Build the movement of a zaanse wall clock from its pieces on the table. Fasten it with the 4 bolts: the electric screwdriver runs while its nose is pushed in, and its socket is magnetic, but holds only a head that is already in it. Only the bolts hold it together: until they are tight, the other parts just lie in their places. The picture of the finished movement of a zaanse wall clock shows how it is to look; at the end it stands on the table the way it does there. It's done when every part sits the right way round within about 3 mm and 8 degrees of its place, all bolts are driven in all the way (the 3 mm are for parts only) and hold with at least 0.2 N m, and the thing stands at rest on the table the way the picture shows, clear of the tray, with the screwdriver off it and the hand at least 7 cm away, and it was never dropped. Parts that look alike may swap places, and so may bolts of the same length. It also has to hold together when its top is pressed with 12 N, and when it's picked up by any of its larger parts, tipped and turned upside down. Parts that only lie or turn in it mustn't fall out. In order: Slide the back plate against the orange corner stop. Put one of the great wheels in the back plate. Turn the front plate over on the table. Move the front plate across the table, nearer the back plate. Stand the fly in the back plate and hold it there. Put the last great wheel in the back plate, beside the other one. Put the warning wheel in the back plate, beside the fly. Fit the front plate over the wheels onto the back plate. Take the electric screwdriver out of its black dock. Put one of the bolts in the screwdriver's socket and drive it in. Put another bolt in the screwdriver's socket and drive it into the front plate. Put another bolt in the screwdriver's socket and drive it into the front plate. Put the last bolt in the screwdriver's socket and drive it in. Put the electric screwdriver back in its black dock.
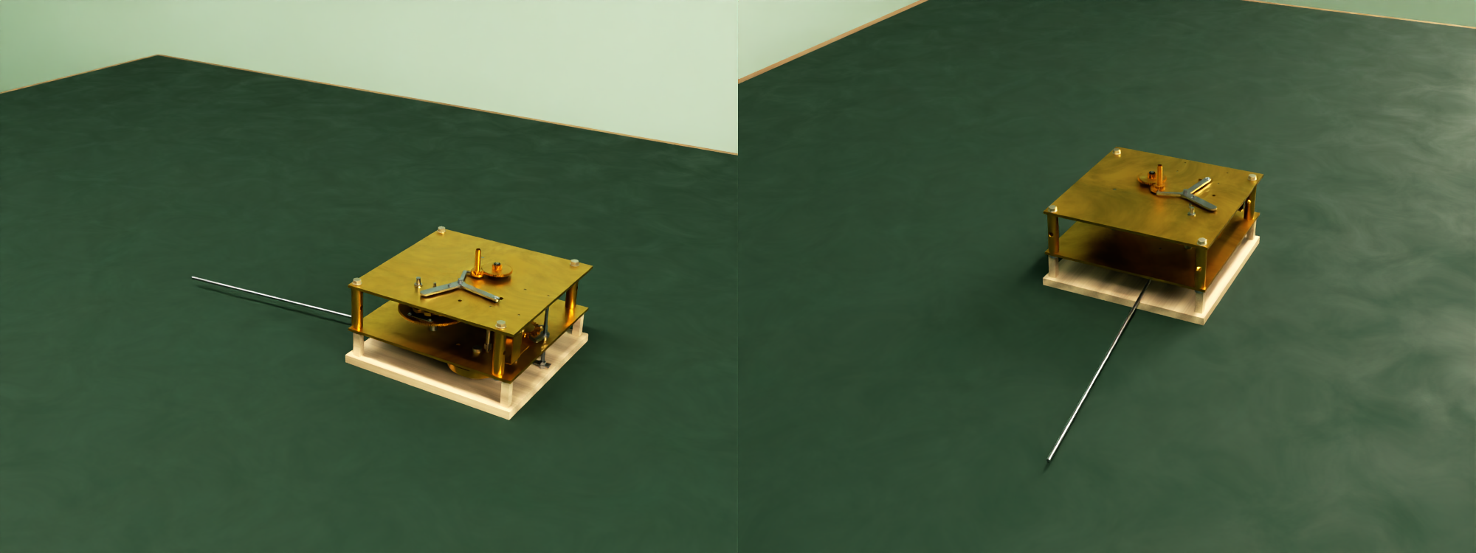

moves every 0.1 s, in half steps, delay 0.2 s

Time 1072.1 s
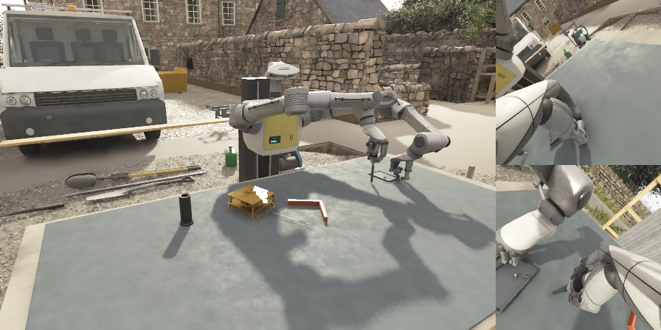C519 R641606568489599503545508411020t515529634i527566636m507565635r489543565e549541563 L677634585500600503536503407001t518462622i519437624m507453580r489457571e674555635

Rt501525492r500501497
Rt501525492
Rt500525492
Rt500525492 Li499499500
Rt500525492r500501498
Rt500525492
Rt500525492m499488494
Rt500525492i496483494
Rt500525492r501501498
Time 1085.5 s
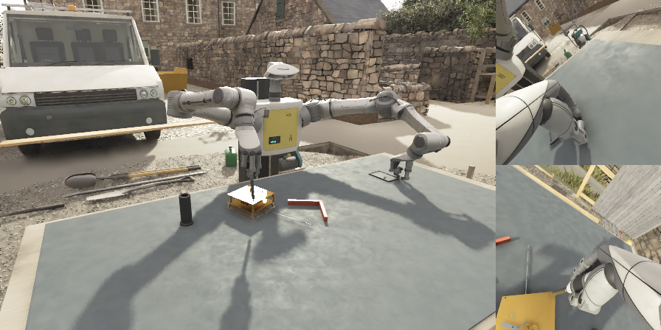C519 R504589487491598517521518404019t515528633i527564636m507563635r488546561e433544561 L677634585500600503536503407001t518462622i519437624m507453580r489457571e674555636

R501498503t491525492
Rt491525492i497484494
R501498503t491525492
Rt491525492
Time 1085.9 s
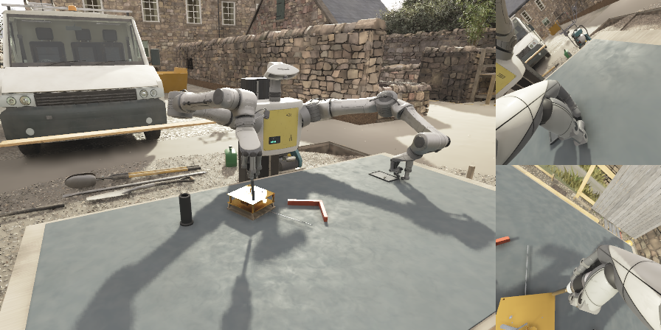C519 R504590486491598517521518404019t515528633i527565636m507563635r488546561e433544560 L677634585500600503536503407001t518462622i519437624m507453580r489457571e674555636

R501498503t491526491i496485494
Rt491526491m500492496
Rt491526491
Rt491525491
Rt491525491
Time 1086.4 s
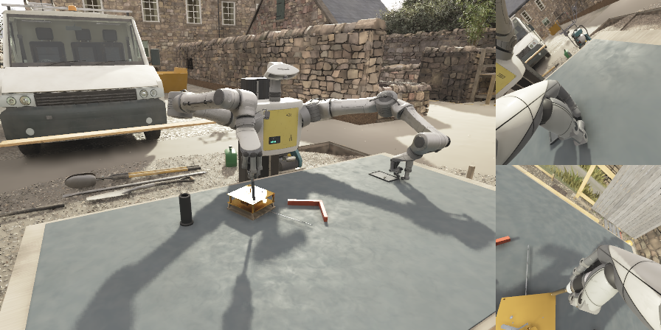C519 R504590486491598517521518404019t515528633i528564636m507563635r488546561e433544560 L677634585500600503536503407001t518462622i519437624m507453580r489457571e674555636

Rt491525491
Rt491525492
Rt491525492
R499498502t491525492
Rt491525492
R501498503t491526492
Rt491526492
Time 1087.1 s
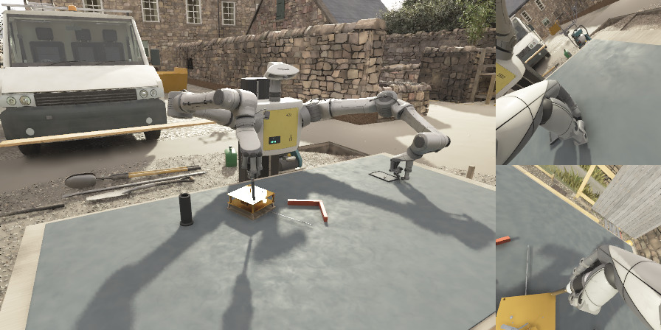C519 R504590486491598517521518404019t515528633i528564636m507563635r488546561e433544560 L677634585500600503536503407001t518462622i519437624m507453580r489457571e674555636

Rt491526491
Rt491525491
Rt491525491
Rt491525492
Rt491525492
R499498502t491525492
Rt491525492
Rt491525492
Rt491525492
Rt491525492
Rt491525492
